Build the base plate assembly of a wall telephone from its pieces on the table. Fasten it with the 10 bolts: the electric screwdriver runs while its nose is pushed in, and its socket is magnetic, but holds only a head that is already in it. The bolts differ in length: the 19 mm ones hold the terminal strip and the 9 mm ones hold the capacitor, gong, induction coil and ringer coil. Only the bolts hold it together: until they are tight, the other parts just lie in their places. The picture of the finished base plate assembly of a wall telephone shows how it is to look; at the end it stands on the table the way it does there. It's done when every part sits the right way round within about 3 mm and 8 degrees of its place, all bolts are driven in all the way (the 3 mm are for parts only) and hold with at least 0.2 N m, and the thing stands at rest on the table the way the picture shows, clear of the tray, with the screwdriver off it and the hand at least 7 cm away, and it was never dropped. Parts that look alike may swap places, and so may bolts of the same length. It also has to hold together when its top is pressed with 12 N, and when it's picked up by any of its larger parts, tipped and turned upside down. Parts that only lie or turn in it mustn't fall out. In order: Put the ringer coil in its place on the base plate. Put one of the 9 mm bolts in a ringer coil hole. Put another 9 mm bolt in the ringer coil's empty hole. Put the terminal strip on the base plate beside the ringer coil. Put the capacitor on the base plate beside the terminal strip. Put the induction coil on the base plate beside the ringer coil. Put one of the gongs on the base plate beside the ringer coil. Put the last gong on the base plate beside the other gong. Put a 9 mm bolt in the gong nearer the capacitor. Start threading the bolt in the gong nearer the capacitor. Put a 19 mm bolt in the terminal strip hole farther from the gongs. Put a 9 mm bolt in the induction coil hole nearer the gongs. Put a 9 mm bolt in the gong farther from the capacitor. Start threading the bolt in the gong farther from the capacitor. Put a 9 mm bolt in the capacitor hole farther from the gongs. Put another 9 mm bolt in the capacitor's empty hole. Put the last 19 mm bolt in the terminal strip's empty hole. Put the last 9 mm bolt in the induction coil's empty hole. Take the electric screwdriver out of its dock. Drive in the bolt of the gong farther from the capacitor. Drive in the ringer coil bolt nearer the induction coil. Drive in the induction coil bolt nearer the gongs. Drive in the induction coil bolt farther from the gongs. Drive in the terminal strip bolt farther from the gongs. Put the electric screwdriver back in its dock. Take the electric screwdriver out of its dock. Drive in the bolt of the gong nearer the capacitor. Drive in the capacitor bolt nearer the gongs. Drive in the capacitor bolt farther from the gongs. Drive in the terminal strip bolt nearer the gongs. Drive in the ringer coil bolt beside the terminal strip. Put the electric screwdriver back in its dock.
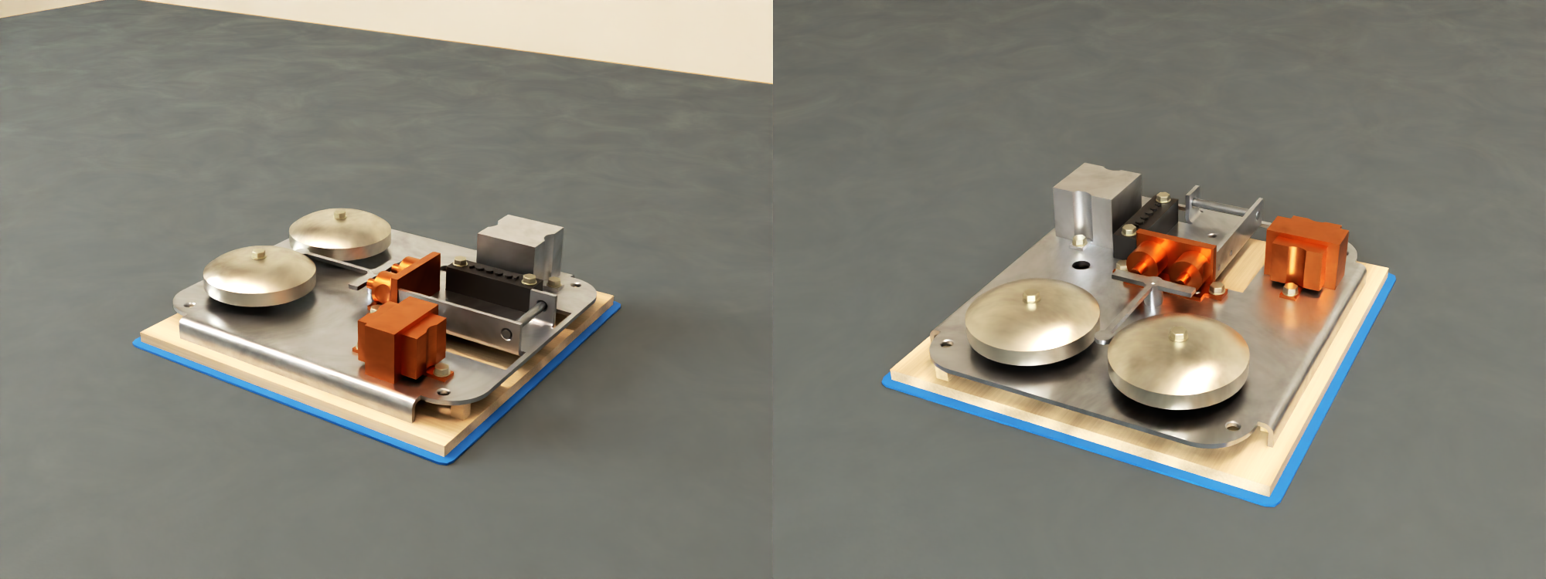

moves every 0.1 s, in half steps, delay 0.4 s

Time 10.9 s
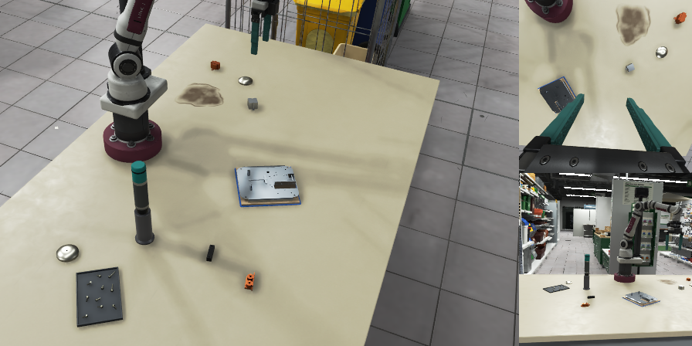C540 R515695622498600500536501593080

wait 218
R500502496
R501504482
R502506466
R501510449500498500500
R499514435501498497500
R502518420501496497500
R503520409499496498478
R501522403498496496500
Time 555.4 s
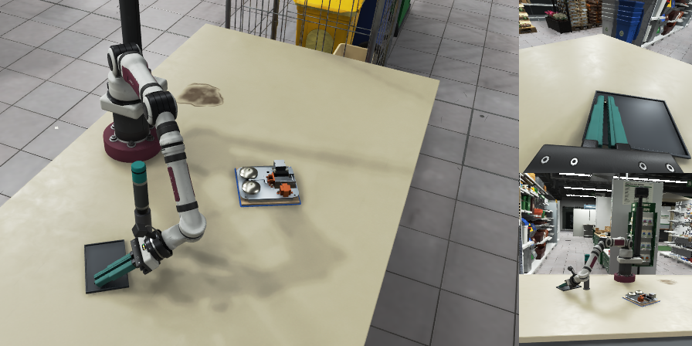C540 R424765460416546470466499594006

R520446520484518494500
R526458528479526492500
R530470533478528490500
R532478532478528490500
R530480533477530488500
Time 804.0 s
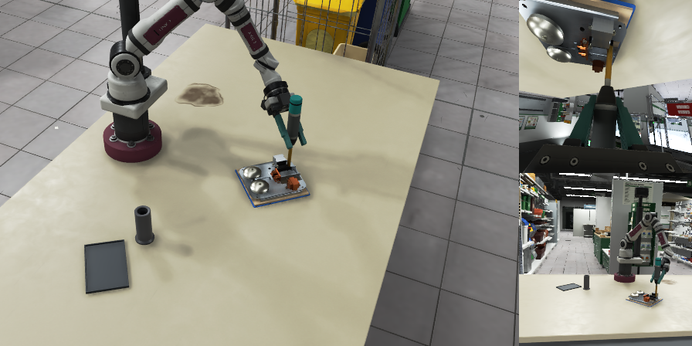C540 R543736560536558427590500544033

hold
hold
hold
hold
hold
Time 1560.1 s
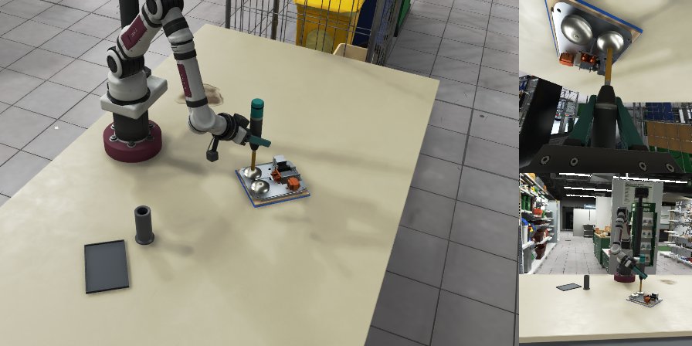C540 R520735565564559550438501578033

R500504500
R500506500
hold
hold
hold
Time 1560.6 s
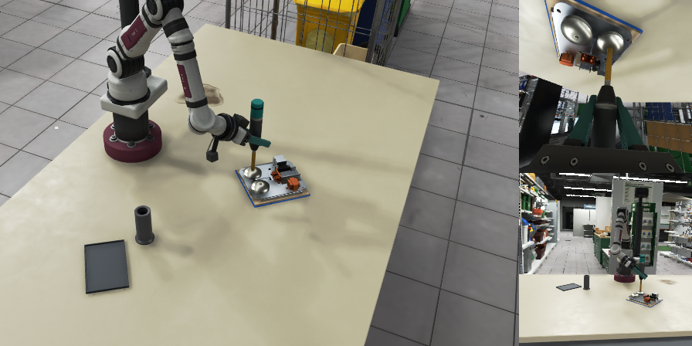C540 R520736565564558550438501578033

R501504502
hold
hold
R501504502
hold
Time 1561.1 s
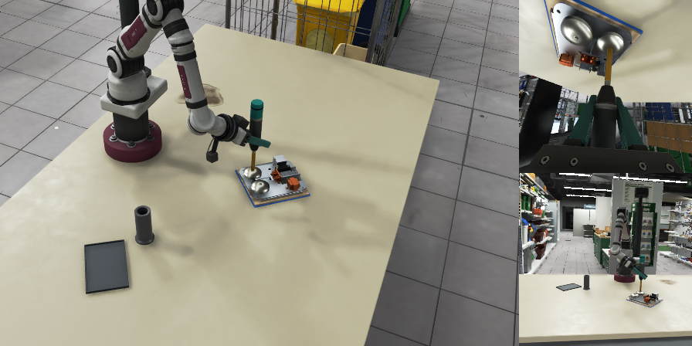C540 R520736565564558550438501578033

hold
R502504499
hold
hold
hold
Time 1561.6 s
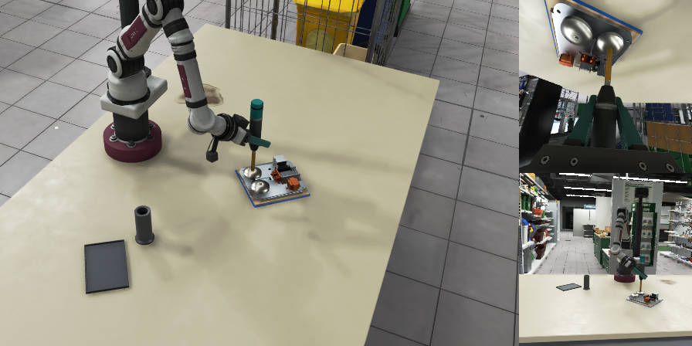C540 R520736565564559550438502578033

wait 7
R500500500
R500496500
R500496500
R500496500
R500494500
hold
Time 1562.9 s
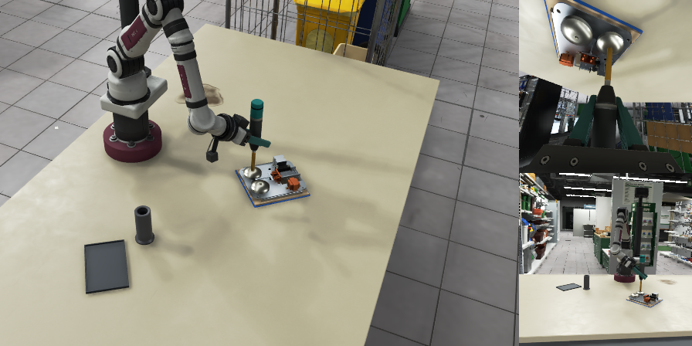C540 R520735565564558550438501578033

R502494499
hold
hold
hold
hold
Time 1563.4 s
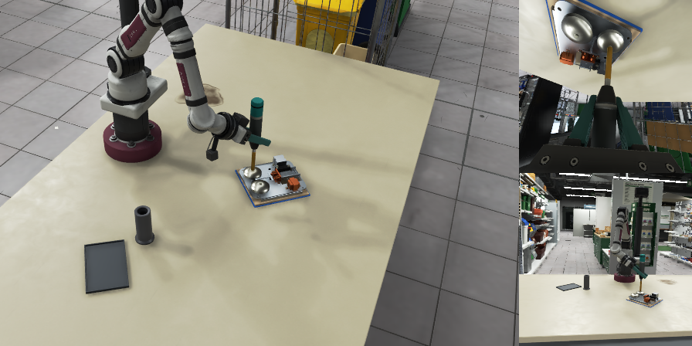C540 R520734565564558550438502578033

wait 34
R500488500
R499474498
R515472509
R541480523
R556490537498500501500
R560496546
R549508542
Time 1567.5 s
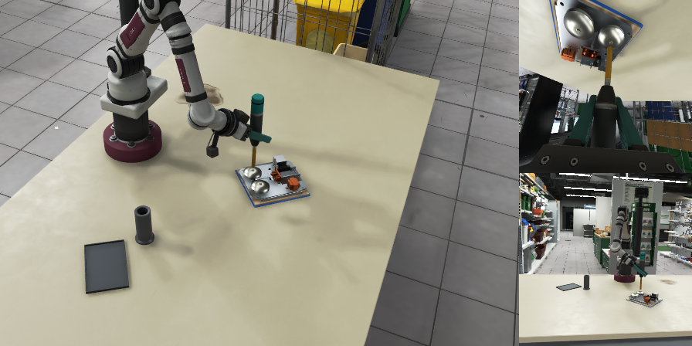C540 R521731565564558550438502578033

R529526526
R511532510
R501526502
R500514500
R500506500
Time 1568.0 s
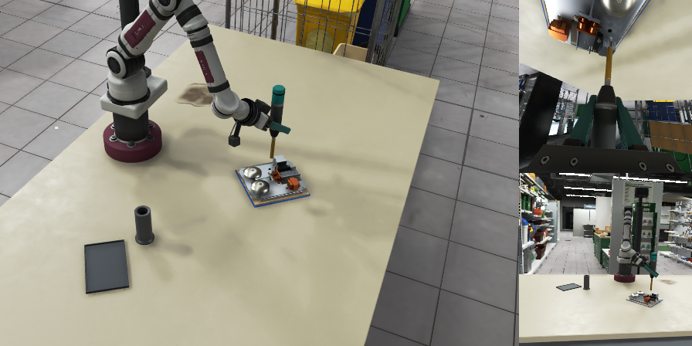C540 R535731575563559549438502578033

hold
hold
hold
hold
hold
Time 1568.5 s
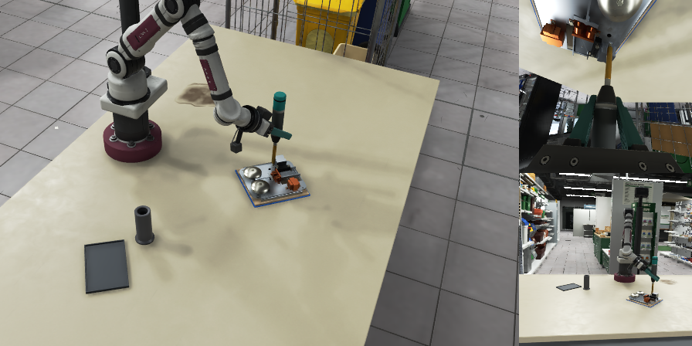C540 R535736576564559549438502578033

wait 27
R502500499
R504502500
R503504501
R498504501
R498502501
R498502501
R498502501
R500502500
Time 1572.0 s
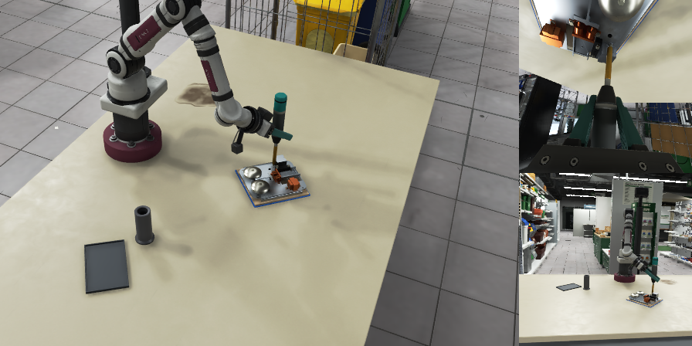C540 R536737576564559549438502578033

R500502500
R500504500
hold
R500502500
hold
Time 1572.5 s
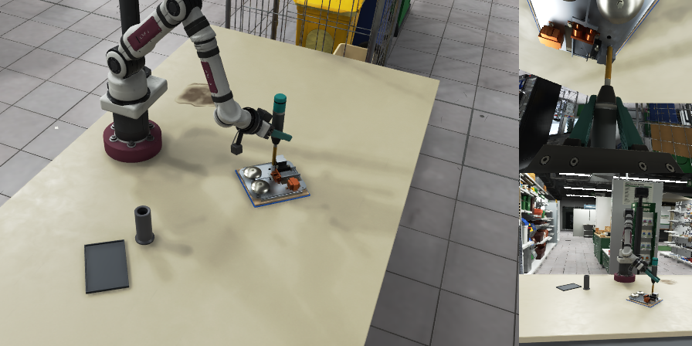C540 R536738577564559549438502578033

R501504502
hold
R502504504
R501504502
hold
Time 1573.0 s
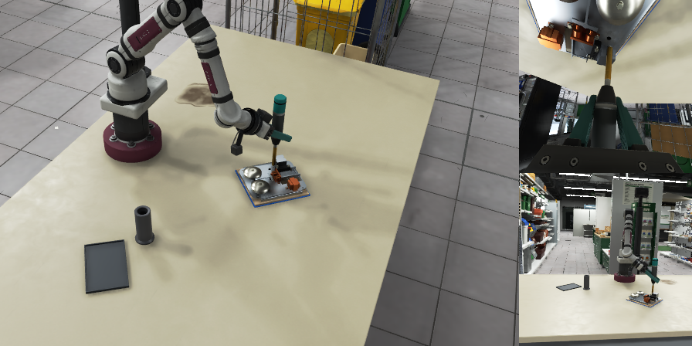C540 R536739577564559549438502578033

R500504500
R501506502
hold
hold
hold
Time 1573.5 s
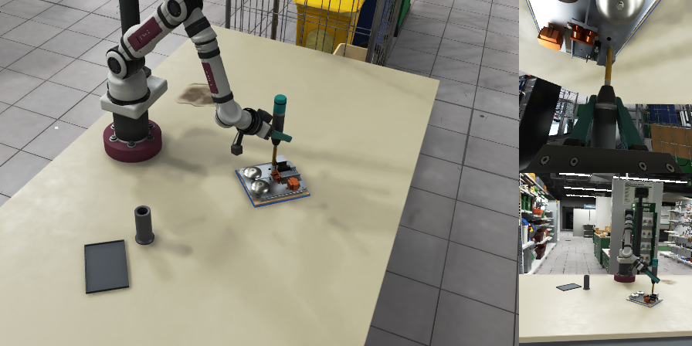C540 R536739577564560549438502578033

R500504500
hold
R501504502
hold
R501504502
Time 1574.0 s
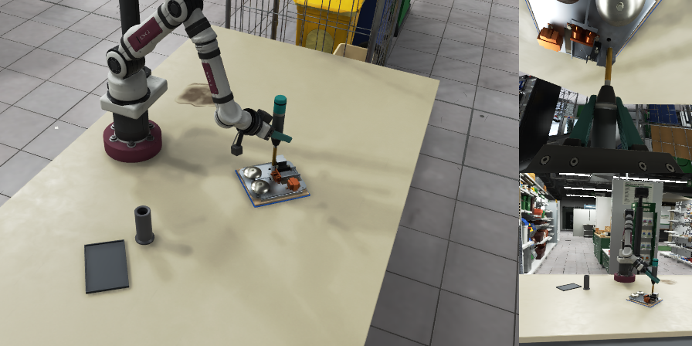C540 R536739577564560549438502578033

hold
R501504502
hold
R501504502
hold
